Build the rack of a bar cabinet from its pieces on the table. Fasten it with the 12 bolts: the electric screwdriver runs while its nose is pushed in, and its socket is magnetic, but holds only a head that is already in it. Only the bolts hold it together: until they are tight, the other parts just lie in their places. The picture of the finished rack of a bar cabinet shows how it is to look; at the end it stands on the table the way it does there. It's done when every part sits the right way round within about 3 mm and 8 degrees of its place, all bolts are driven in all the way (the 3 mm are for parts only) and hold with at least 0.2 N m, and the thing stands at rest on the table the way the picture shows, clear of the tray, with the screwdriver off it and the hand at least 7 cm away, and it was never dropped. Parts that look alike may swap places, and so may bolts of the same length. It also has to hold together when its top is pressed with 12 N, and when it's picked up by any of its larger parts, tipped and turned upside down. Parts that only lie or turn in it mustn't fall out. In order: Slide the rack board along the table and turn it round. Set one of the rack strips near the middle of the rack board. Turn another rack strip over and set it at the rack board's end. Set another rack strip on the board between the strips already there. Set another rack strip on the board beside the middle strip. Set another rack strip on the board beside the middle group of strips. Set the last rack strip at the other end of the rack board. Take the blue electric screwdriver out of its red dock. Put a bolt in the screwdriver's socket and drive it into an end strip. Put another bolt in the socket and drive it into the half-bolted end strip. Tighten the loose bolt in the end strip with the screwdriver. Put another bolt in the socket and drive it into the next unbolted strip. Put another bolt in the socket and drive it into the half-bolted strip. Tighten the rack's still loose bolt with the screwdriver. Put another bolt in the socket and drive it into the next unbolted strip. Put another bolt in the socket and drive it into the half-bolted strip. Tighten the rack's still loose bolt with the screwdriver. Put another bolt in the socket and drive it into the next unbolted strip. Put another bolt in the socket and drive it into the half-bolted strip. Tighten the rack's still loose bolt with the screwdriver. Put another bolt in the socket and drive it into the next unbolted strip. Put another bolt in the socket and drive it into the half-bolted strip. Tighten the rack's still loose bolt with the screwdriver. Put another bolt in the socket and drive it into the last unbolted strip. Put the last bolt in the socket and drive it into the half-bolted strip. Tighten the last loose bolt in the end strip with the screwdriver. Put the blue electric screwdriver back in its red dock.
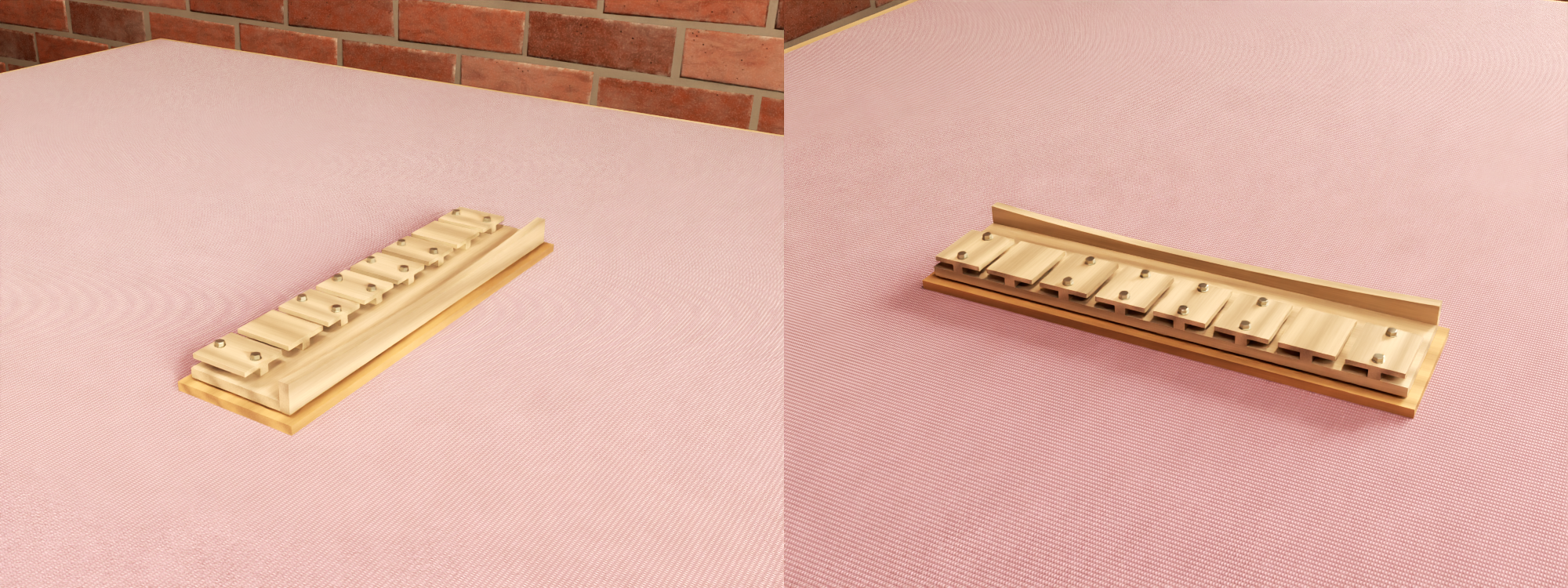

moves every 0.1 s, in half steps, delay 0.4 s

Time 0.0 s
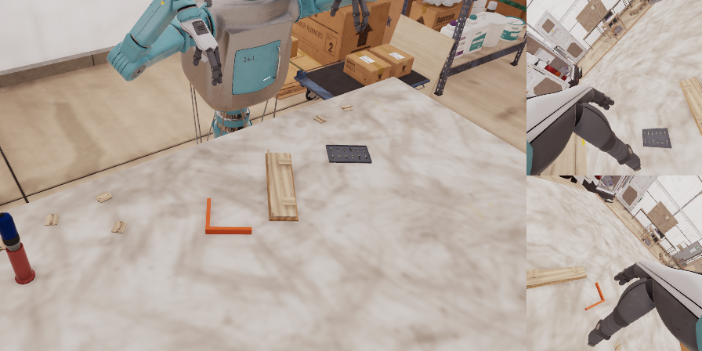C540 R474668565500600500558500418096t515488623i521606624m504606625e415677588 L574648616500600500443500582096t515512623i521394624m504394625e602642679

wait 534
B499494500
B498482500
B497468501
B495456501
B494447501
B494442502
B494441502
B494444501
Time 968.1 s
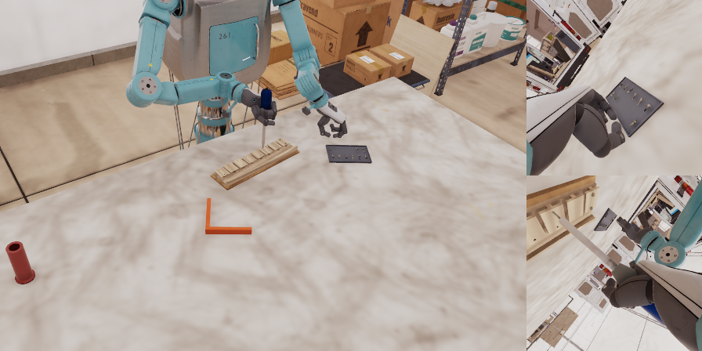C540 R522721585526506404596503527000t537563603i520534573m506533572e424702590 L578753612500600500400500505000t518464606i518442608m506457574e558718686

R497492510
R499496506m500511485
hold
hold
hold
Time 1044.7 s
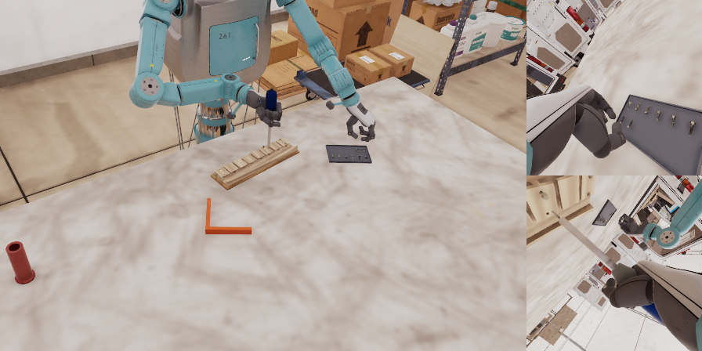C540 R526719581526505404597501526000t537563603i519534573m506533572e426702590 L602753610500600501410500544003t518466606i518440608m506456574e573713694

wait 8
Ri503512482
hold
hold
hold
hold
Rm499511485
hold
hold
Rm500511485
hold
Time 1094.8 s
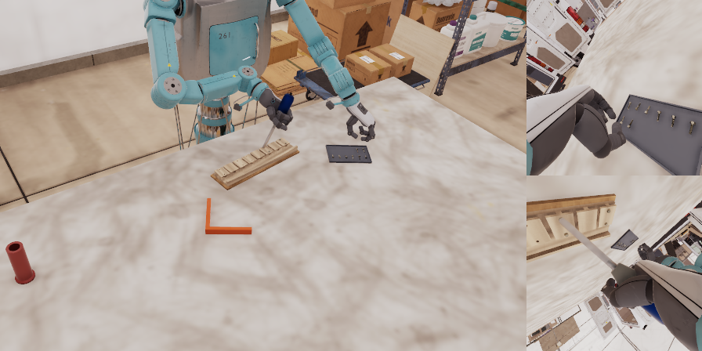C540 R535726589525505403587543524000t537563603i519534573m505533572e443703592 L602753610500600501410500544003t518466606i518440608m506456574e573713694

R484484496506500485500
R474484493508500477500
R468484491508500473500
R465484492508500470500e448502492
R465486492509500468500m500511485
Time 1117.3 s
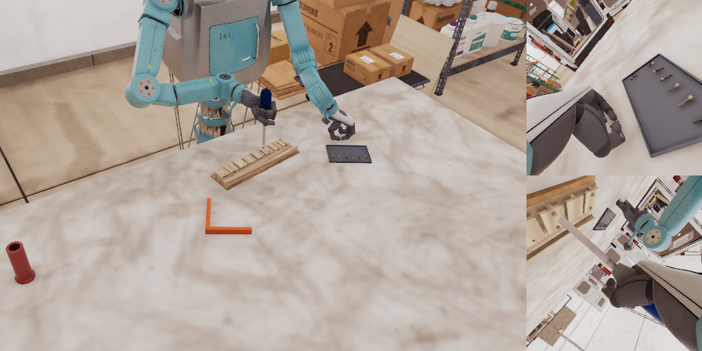C540 R522721585527505404596501527000t537563603i519534573m506533572e422704592 L589765625499600500404500473000t518464606i518443608m507456571e555721691

L500496500
L500492500
L500486500500506500500
L500482500503514502500
L500480500508526507500
L502478497511542509500e533490514
L502482497516556509500
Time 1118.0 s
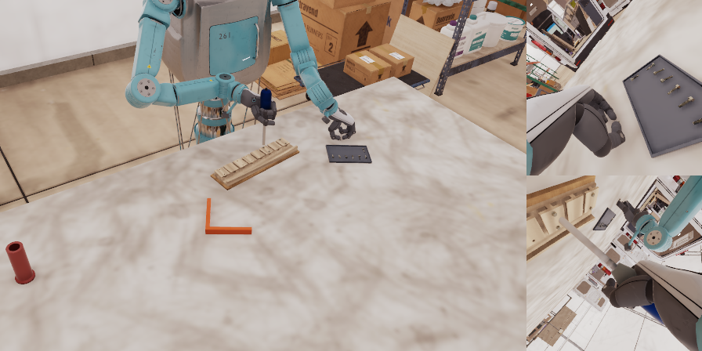C540 R522721585527505404596501527000t537563603i519534573m506533572e422704592 L589764625499600500404500474000t518464606i518442608m506457574e555721691

L502490497519566511500
Rm500511484 L501492494519572511500
L501492494519574511500
L500492496520574509500
L500492496518574508500
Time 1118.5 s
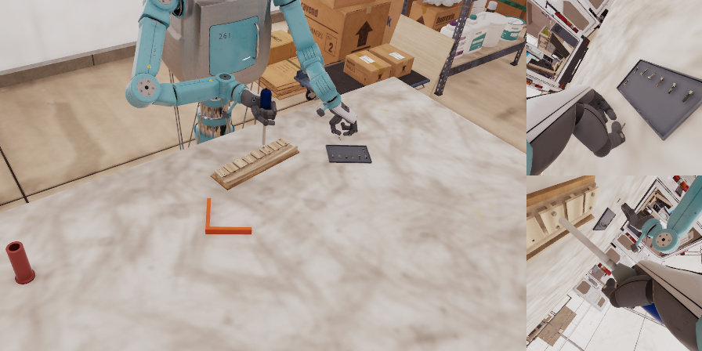C540 R522721585527505404596501527000t537563603i519534573m506533572e422704592 L589759625496599512401494509000t518464606i518442608m506457574e562720694

L497492496517574507500e541476513
L497492496517576507500
L499492497517576507500
L499492497517574507500
L497492498516574509500
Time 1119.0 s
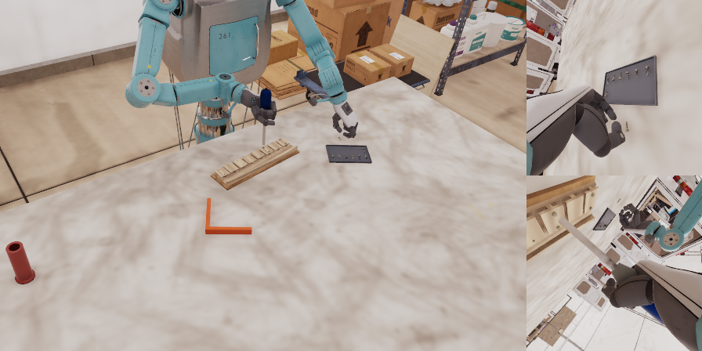C540 R522721585527505404596501527000t537563603i519534573m505533572e422704592 L590757624502595531429480568000t518464606i518442608m506457574e571715698

L499490497515574510500
L498490499516574513500
L500490500512574516500
L500492500509574521500
L503494499505572524500
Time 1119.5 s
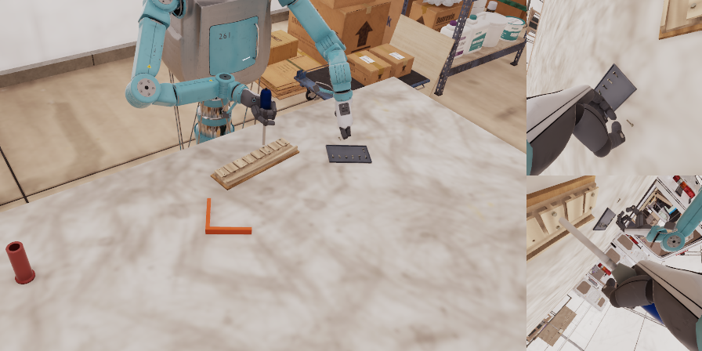C540 R522721585527505404596501527000t537563603i519534573m505533572e422704592 L590754624521591537489464593000t518464606i518442608m506457574e580709699

L505496498501572528500
L505498498496570532500
L505502498490566535500
L507504499484560537500
L508506498482550533500
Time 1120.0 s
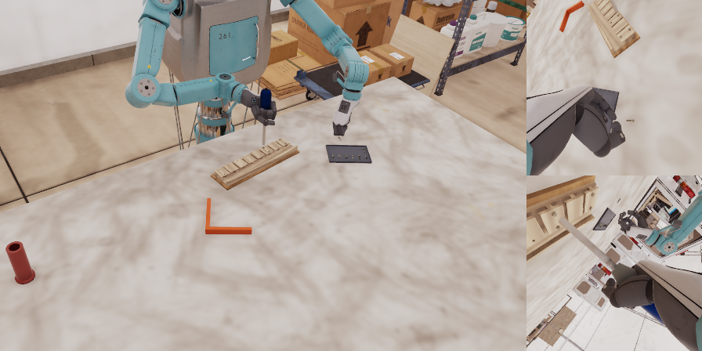C540 R522721585527505404596501527000t537563603i519534573m505533572e422704592 L590752623527592527555462574000t518464606i518442608m506457574e585702696

Ri503512482 L505506498483540527500
L504502500488526518500
L502502501492514510500
L502502501496506503500
hold
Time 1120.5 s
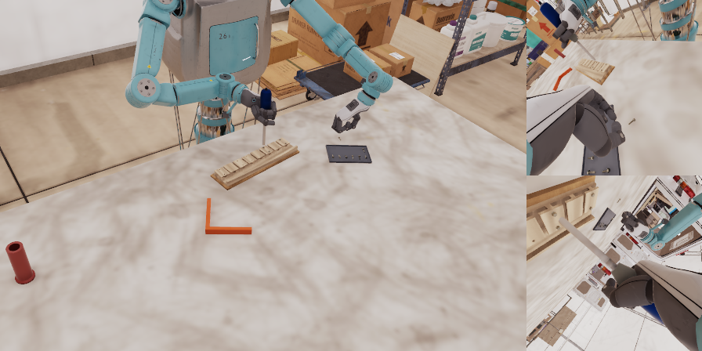C540 R522721585527505404596501527000t537563603i519534573m505533572e422704592 L591754621506600505593492536000t518464606i518442608m506457574e585698689

L500500500
hold
Rm500511485
hold
hold
hold
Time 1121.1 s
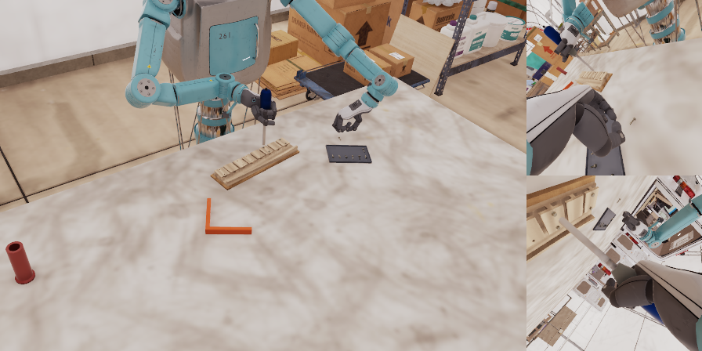C540 R522721585527505404596501527000t537563603i520534573m505533572e422704592 L592754621500600500596500527000t518464606i518442608m506457574e584696686

hold
hold
Ri502512482
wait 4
L499504502
L498510503500496500500
L497518505500492500500
L493526508500488500500
L492530510500488500500
L492532510500488500500
L496528507500492500500
L497522505500496500500
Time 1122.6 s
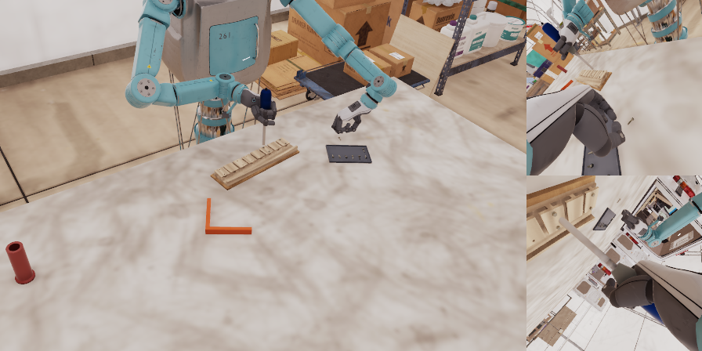C540 R522721585527505404596501527000t537563603i519534573m505533572e422704592 L591756622500600500596500530000t518464606i518442608m506457574e584697687

L497516501500498500500
L498512499
hold
L500504500
hold
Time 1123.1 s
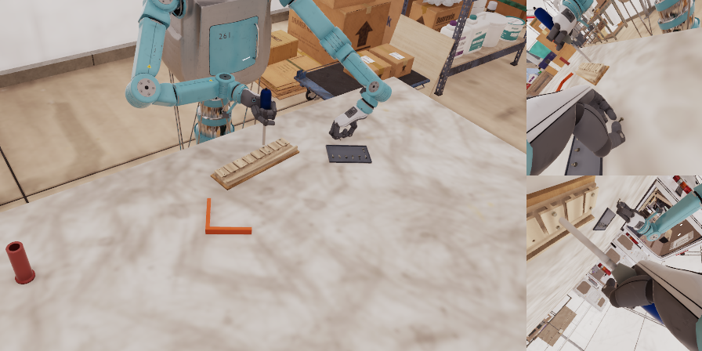C540 R522721585527505404596501527000t537563603i519534573m505533572e422704592 L590763624500600500593500538000t518464606i518442608m506457574e583702691

hold
Li500499501
Lt500501500
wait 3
Lt500496500i500504501
hold
Lt500496500i501505500
Lt500497500i501505500
Lt500497500
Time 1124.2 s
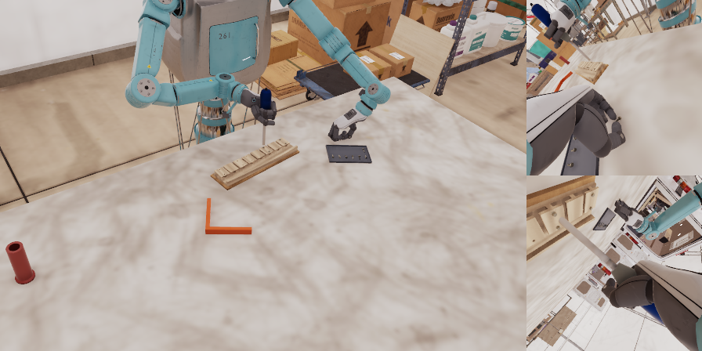C540 R522721585527505404596501527000t537563603i519534573m505533572e422704592 L589765624500600500592500538000t518465606i519442608m506457574e582702690

Lt500501500i499500500
Lt500499498i500502498m500500499
Lt500498498i500503498m500500497
Lt500497498
Lm500500497
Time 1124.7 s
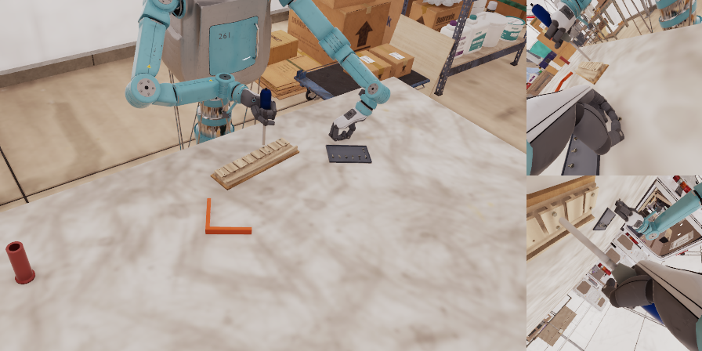C540 R522721585527505404596501527000t537563603i519534573m505533572e422704592 L589765623500600500593500538000t518460607i519447609m506456574e582702690

Lm500500497
Lt500498499m500500497
L502500501i500502499m500500497
L501494503
L501488503
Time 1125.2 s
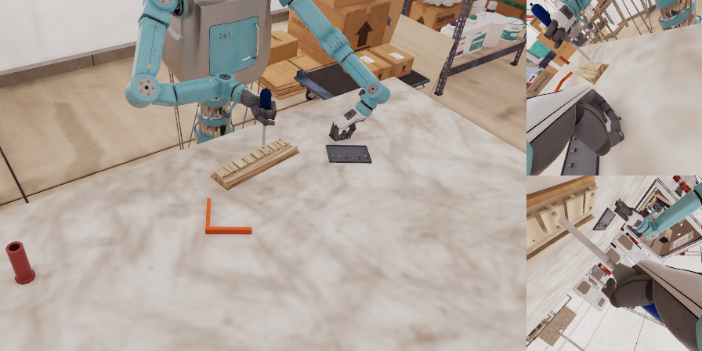C540 R522721585527505404596501527000t537563603i519534573m505533572e422704592 L589765624500600500593500538000t518461606i519447608m506456571e582702690

L500484500i500501500
L500484500t500499500m500500501
L500486500
Lm500500502
Lt500499499
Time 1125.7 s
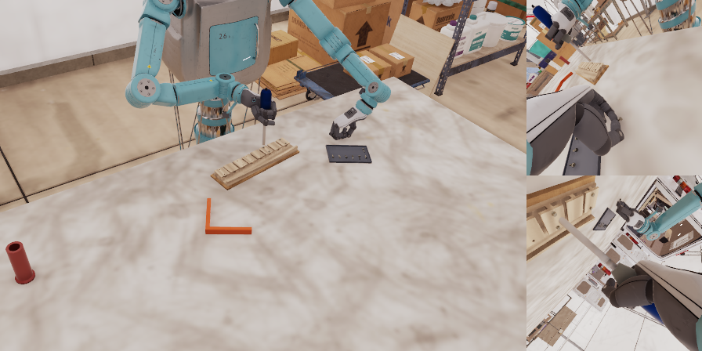C540 R522721585527505404596501527000t537563603i519534573m505533572e422704592 L589763624500600500592500538000t518461606i519447608m506456568e582702691

hold
hold
hold
hold
hold
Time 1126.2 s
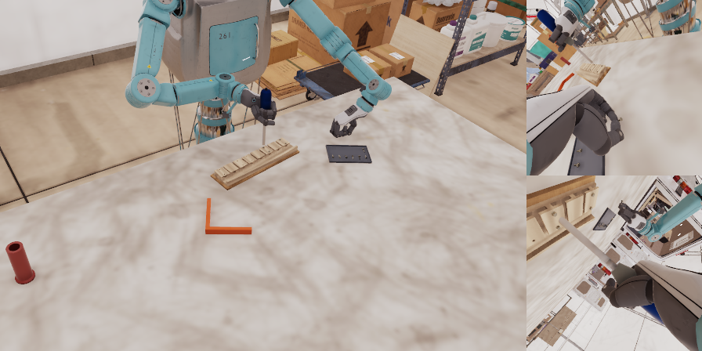C540 R522721585527505404596501527000t537563603i519534573m505533572e422704592 L589761624500600500593500538000t518460606i519447608m506456569e583702692

Rm501511485 Lt500499500
hold
hold
hold
Li500502499
hold
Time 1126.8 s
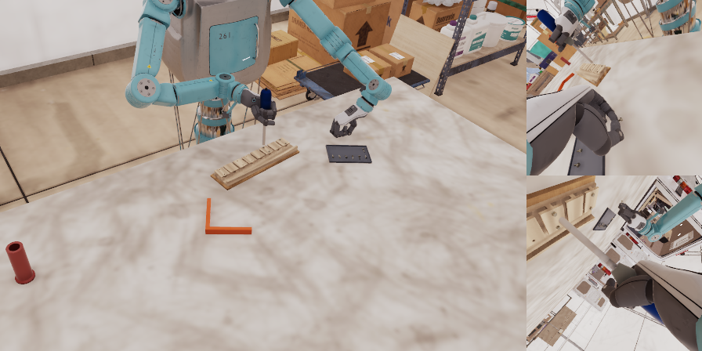C540 R522721585527505404596501527000t537563603i519534573m506533572e422704592 L589761624500600500593500538000t518460606i519447608m506456569e583702692

Rm500511485 Lm500500501
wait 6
R502492501 L498494499500496504500
R505484503 L497486498499488511500
R510472506e517492491 L495478497499480522500
R514460508m500511485 L491470495499470534500
R518446508 L487462495501462544500
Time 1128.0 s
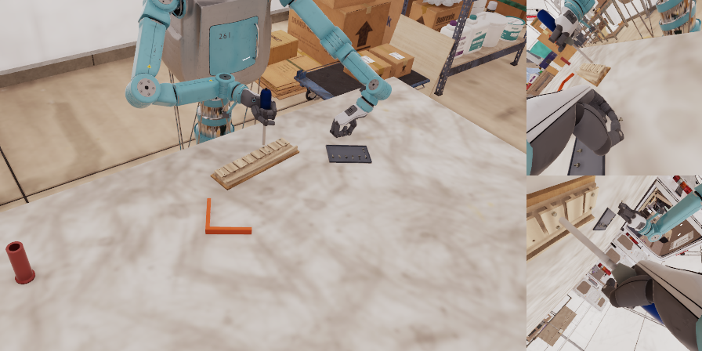C540 R522721585527505404596501527000t537563603i519534573m506533572e422704592 L589761624500600500593500538000t518460606i519447608m507456570e583702692

R520436509 L484456496501456551500
R522432510 L484454496503456557500
R523436513e541482488 L486456497506456558500
R528440516 L486458497508458559500
R532446520 L485458498510460560500
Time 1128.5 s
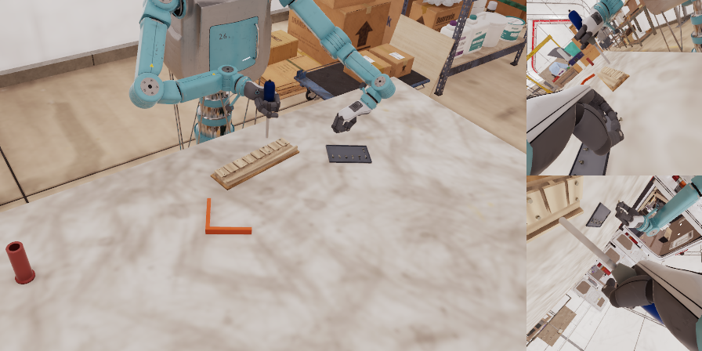C540 R524713587527505404596502527000t537563603i519534573m506533572e426702590 L586755623476597497580521557000t518460606i519447608m507456570e583703694

R538454526500498500500 L483460497509462562500
R545462530500496500500 L481464497511462563500e473536545
R549466532501496498500 L478470495511464563500
R550468534503496499500e565488511 L475476495511466563500
R549468536502496501500m499511485 L469484494510468565500
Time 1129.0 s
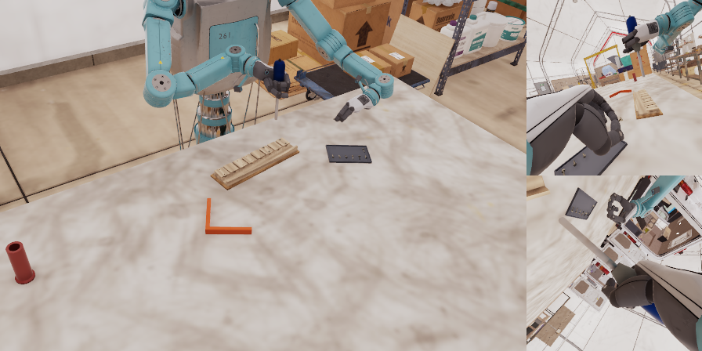C540 R531696590527505404596502527000t537563603i519534573m506533572e438699588 L581742621433573484532547582000t518460606i519448608m507456570e580709702

R550470537502494501500 L464492494510468565500
R549470539 L458500493510468565500
R549470539500496500500 L454504493510470565500
R545472534500494500500m500511485 L456508494507474561500
R539476529 L463510493506476551500
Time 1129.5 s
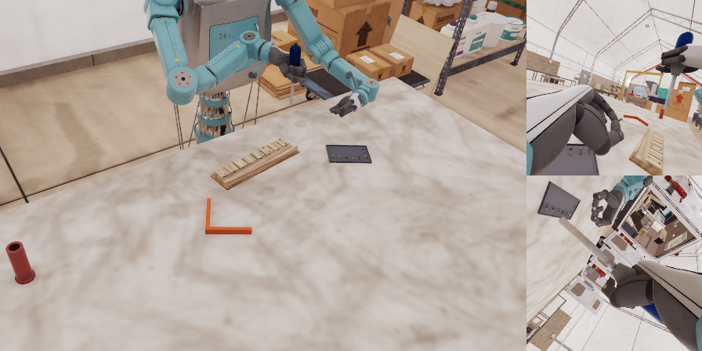C540 R544687599530505405595501530000t537563603i519534573m505533572e455696591 L574732619411529464477541588000t518460606i519448608m507456570e570720713

R530482521e533484511 L472508493505482537500
R520486513503498499500 L481504497503490524500
R510492508m501511485 L489502499499494513500
R503498502502498501500
hold
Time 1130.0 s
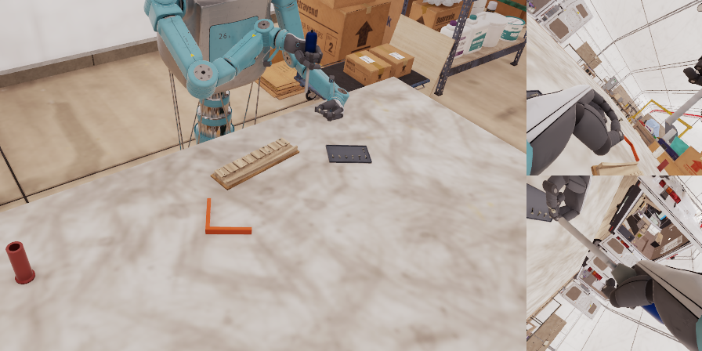C540 R557680608534504406594502534000t537563603i519534573m505533572e469694597 L563732616420484442440510579000t518460606i519448608m507456570e549729722

hold
hold
hold
hold
hold
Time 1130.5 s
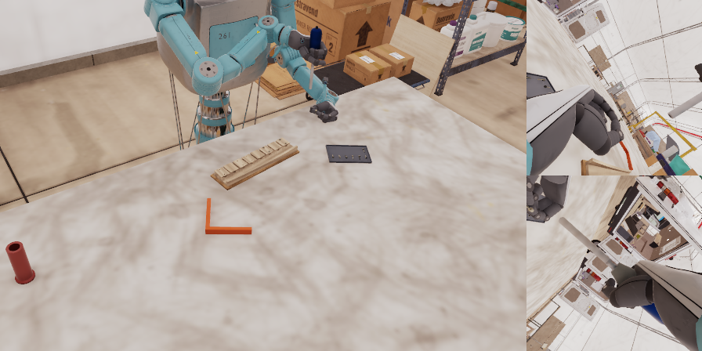C540 R560679610535505406594501535000t537563603i519534573m506533572e472692598 L561732615426475437435502576000t518460606i519448608m507456570e543731723

hold
hold
hold
hold
hold
Rm500511485
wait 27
Rm499511485
hold
hold
hold
Rm500511485
hold
hold
hold
Rm501511485
hold
hold
hold
hold
hold
hold
hold
hold
hold
hold
hold
R501502498502502501500
R503506495502506501500 L498500499500496500500
R507514488502510501500 L498500499500492500500
R510520483500512500500m500511485 L499500502500488500500
R512526479500514500500 L499500502500486500500
R513528477502516501500 L497500501500484500500
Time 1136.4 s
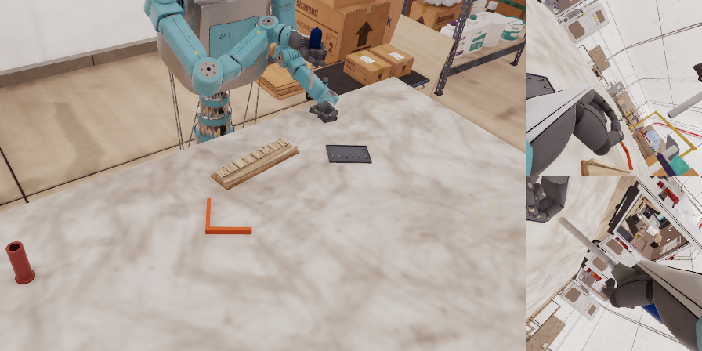C540 R560679610534505406594501534000t537563603i519534573m506533572e472692598 L561732615426476437435502576000t518460606i519448608m507456570e543731723

R513528480502516501500 L499502502500484500500
R510528485502514501500e513496510 L501500503500486500500
R506524490502510501500e510488499 L499500502500490500500
R504516493 L498500499500492500500
R502514497e502496497
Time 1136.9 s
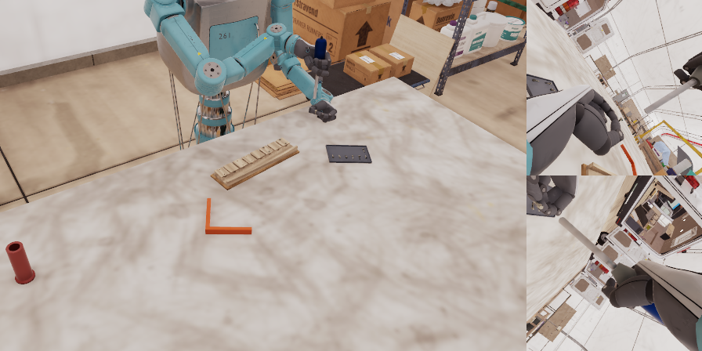C540 R562685604521505402598502521000t537563603i519534573m506533572e474694601 L561732615434476429426502567000t518460606i519448608m507456570e537732724

R501512498
hold
R500504500
hold
hold
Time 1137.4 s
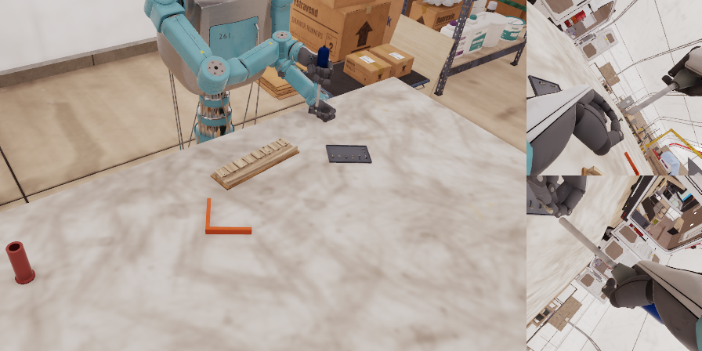C540 R563691602516505401599502516000t537563603i519534573m506533572e476693602 L561732615440476424421502562000t518460606i519448608m507456570e532732725

hold
Ri503512482
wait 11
Rm499511485
hold
hold
hold
Rm500511485
hold
Ri502513482
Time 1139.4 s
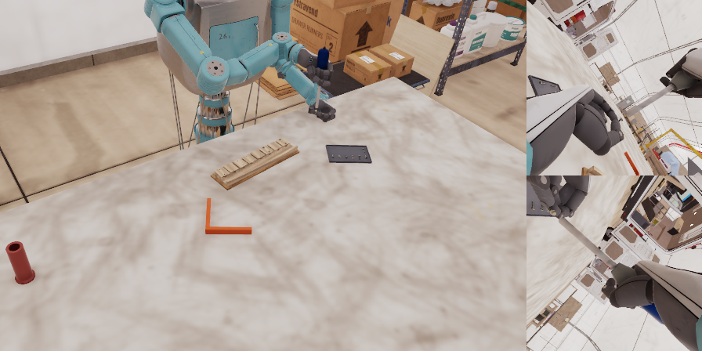C540 R563692602516505401599502516000t537563603i519534573m505533572e476693602 L561732615440476424421502562000t518460606i519448608m507456570e532732725

hold
hold
hold
Rm501511485
hold
hold
hold
hold
hold
hold
hold
hold
hold
hold
hold
Rm500511485
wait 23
Ri503512482
Rm499511485
hold
hold
hold
Rm500511485
hold
hold
L502498501
L502496501
Rm501511485 L500494500
L500490500500502500500
L500490500
hold
L500496500
L500496500
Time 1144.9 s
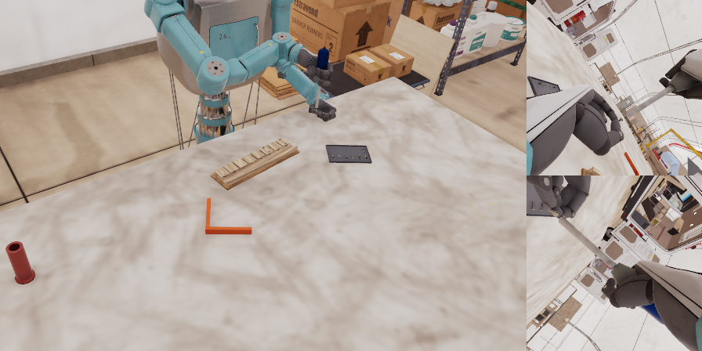C540 R563692602516505401599502516000t537563603i520534573m505533572e476693602 L561731615440476424421502562000t518460606i519448608m507456570e532732725

hold
L498496499
hold
L500498500
Rm500511485 L502498501
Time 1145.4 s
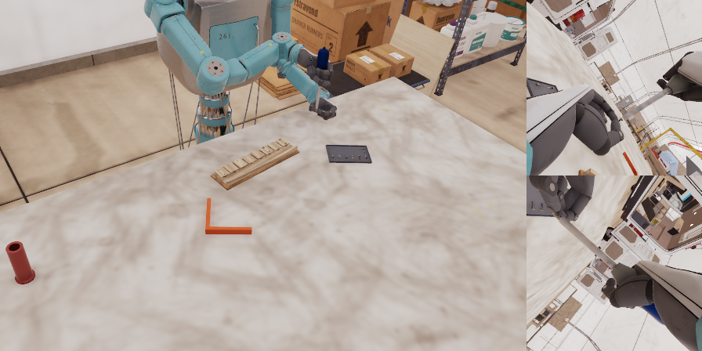C540 R563692602516505401599502516000t537563603i520534573m506533572e476693602 L561730615439476424422502562000t518460606i519448608m507456570e533732725

hold
L500498500
Ri502513482
hold
L499502502
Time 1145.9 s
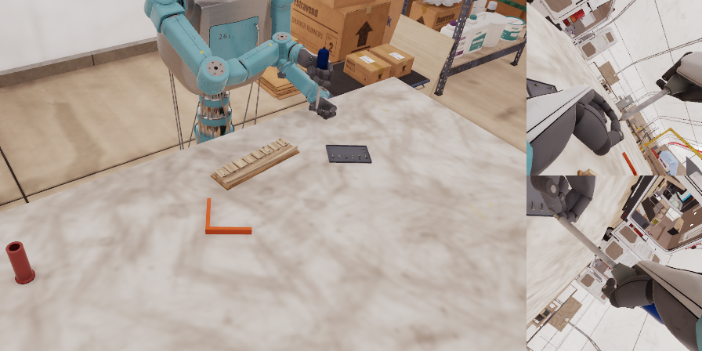C540 R563692602516505401599502516000t537563603i520534573m506533572e476693602 L561729615439476424422502562000t518460606i519448608m507456570e534732726

L499506502
L499510502
Rm499511485 L500510500e503498499
L500510500
L500510500
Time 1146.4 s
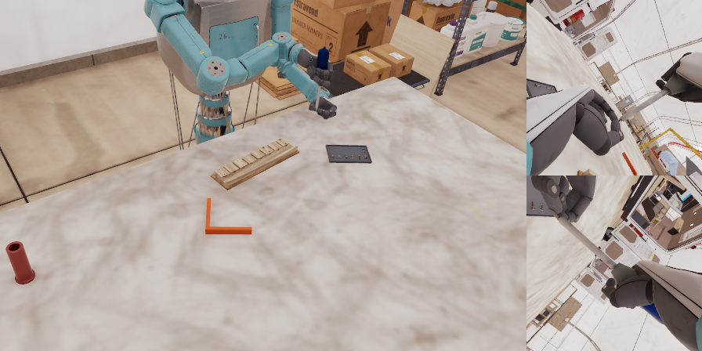C540 R563692602516505401599502516000t537563603i519534573m506533572e476693602 L561729615439476424422502562000t518460606i519448608m507456570e534732726

L500508500
hold
Rm500511485 L500502500
hold
Rm501511485
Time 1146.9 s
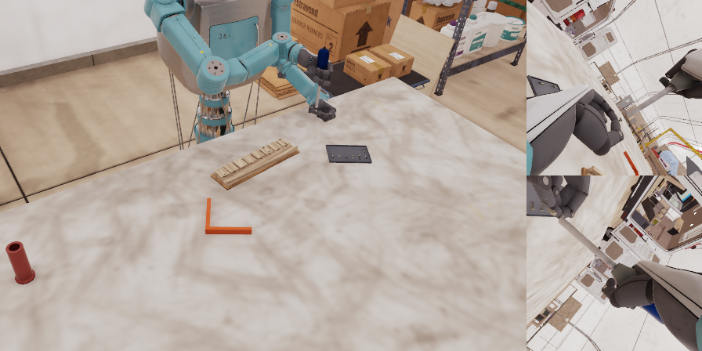C540 R563692602516505401599502516000t537563603i519534573m505533572e476693602 L561732615439476424422502562000t518460606i519448608m507456570e533732725

hold
hold
hold
hold
hold
hold
hold
hold
hold
hold
hold
hold
hold
hold
hold
hold
hold
hold
hold
hold
hold
hold
hold
hold
Rm500511485
hold
hold
hold
hold
hold
hold
Ri503513482
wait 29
Ri502513482
hold
hold
hold
hold
hold
hold
hold
hold
hold
hold
hold
hold
hold
hold
hold
hold
hold
hold
hold
hold
hold
hold
hold
L500496500500496500500
L500492500500492500500
L500490500
L499488502500496500500
L500490500
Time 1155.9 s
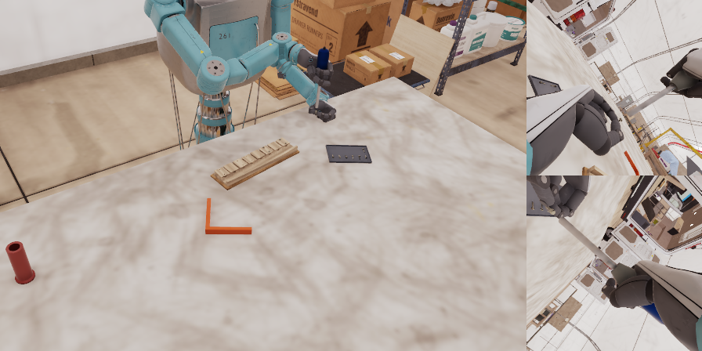C540 R563692602516505401599502516000t537563603i519534573m505533572e476693602 L561732615439476424422502562000t518460606i519448608m507456570e533732725

hold
L500496500
hold
L500498500
L500496500
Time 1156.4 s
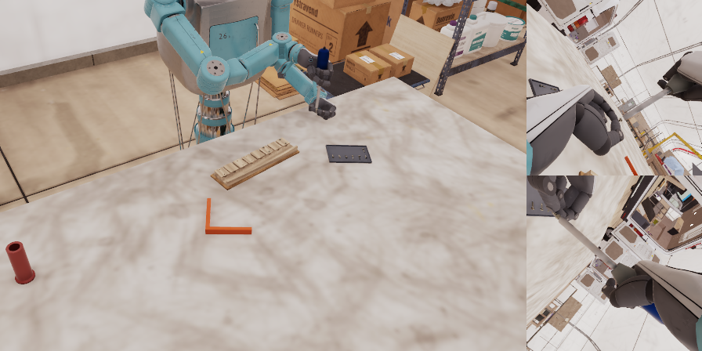C540 R563692602516505401599502516000t537563603i519534573m505533572e476693602 L561730615443476422419502559000t518460606i519448608m507456570e531732726

hold
L500496500
hold
hold
hold
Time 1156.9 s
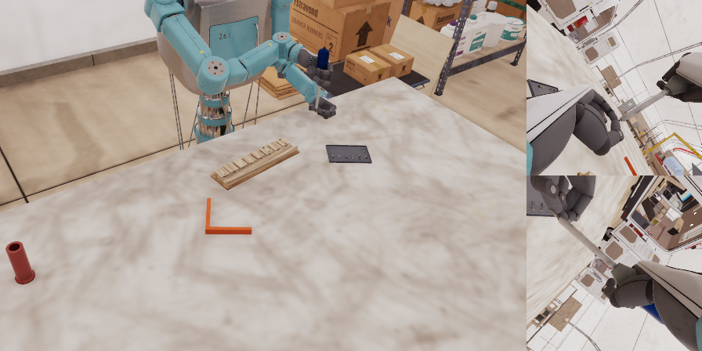C540 R563692602516505401599502516000t537563603i519534573m505533572e476693602 L562729615443476422419502559000t518460606i519448608m507456570e531732726

L497498501
L500500500
Ri503513483 L500502500
L500506500
L499510502
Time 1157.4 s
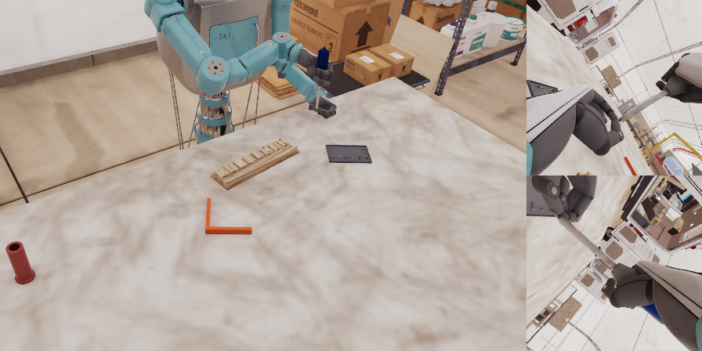C540 R563692602516505401599502516000t537563603i519534573m505533572e476693602 L562729615443476422419502559000t517461606i519448608m507456570e532732726

L499512502
L502512501
L501510498
L501506498
L500504500
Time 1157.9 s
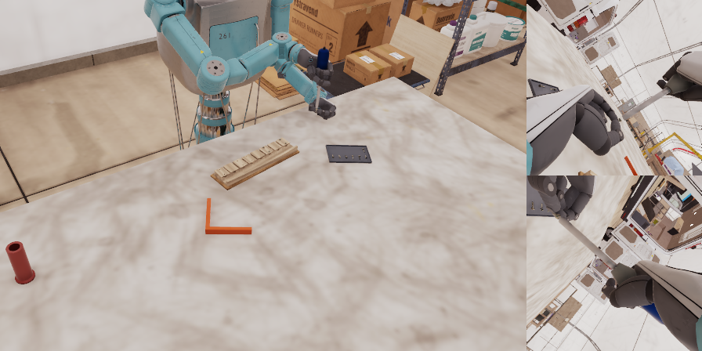C540 R563692602516505401599502516000t537563603i520534573m505533572e476693602 L561730615443476422419502559000t517461607i519448608m507456570e531732726

hold
hold
hold
Ri502512482
hold
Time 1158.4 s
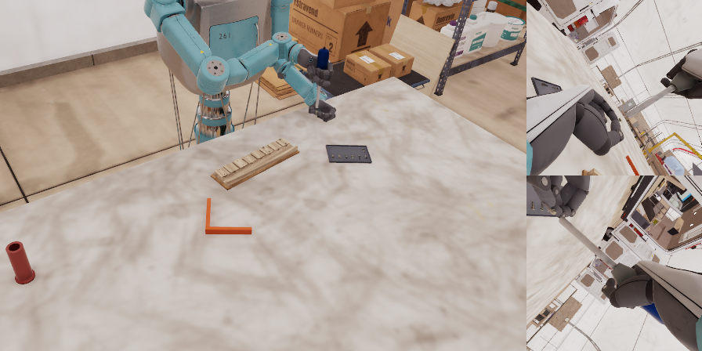C540 R563692602516505401599502516000t537563603i520534573m505533572e476693602 L562732615443476422419502559000t517461607i519448608m507456570e531732725

hold
hold
hold
hold
hold
hold
hold
hold
hold
hold
hold
Rm499511484
hold
hold
hold
Rm500511485
hold
hold
hold
Rm501511485
hold
hold
hold
hold
hold
hold
hold
hold
hold
Rm500511485
hold
Ri503513482
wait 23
Ri502513482
hold
hold
hold
hold
hold
hold
hold
hold
hold
hold
hold
hold
hold
Lt501499499
hold
hold
hold
hold
hold
L500498500
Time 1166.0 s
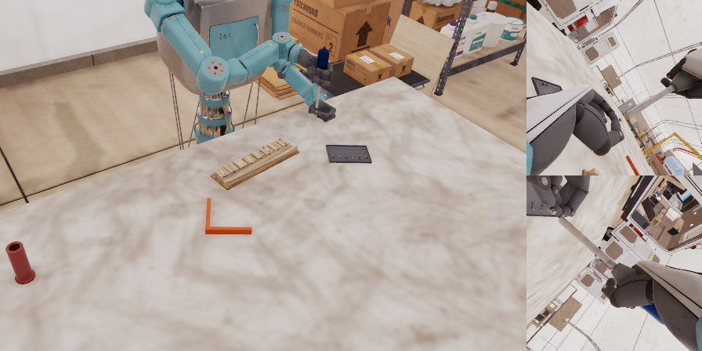C540 R563692602516505401599502516000t537563603i519534573m506533572e476693602 L562732615443476422419502559000t518461606i519448608m507456570e531732725

L500494500500504500500
L500490500
L500488500
L500490500500502500500
L500494500
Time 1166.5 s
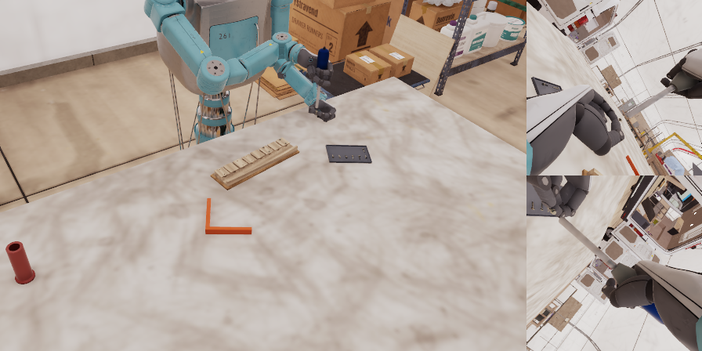C540 R563692602516505401599502516000t537563603i519534573m506533572e476693602 L562732615443476422419502559000t518461606i519448608m507456570e531732725

L500496500
L499496502
L499496502
Ri503513483
L500496500
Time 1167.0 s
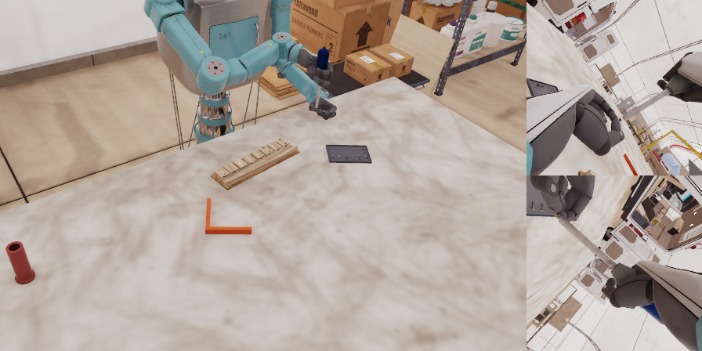C540 R563692602516505401599502516000t537563603i519534573m506533572e476693602 L562729615441476423421502561000t518461606i519448608m507456570e533732726

Lt499499500
Rm499511486
L498498499
hold
L500498500
